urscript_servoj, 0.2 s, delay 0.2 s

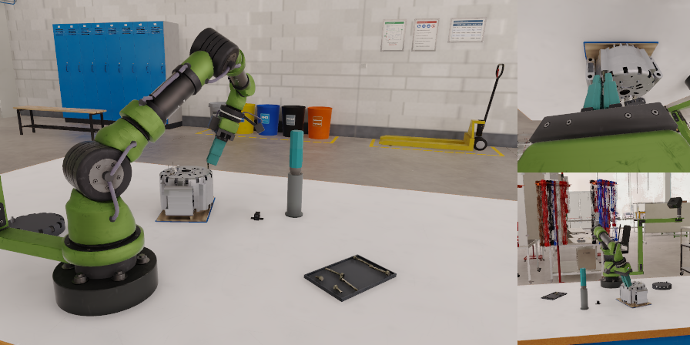R joints 31 49 44 72 -40 95 -141, 474 22 127, -20 34 -92, -86 -52 0, 8. Camera -504 -452 383, 91 31 -26, 33 -94 1
servoj([0.5355, 0.8568, 0.7745, 1.2637, -0.6991, 1.6629, -2.4678])
rq_move(232)

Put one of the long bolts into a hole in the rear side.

servoj([0.5361, 0.8687, 0.7710, 1.2766, -0.6942, 1.6336, -2.4569])
rq_move(255)
